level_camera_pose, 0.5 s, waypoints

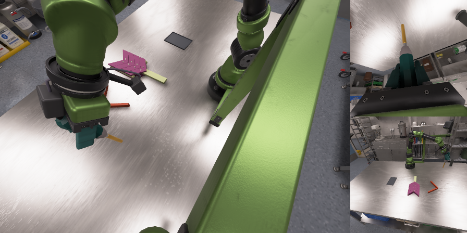R -195 252 70, -45 81 -38, 62 -3 -78, 35. Camera 1282, 0 92 40, 100 0 0
R451563268455581462562497422035

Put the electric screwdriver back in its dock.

R464562237476575439592497461001
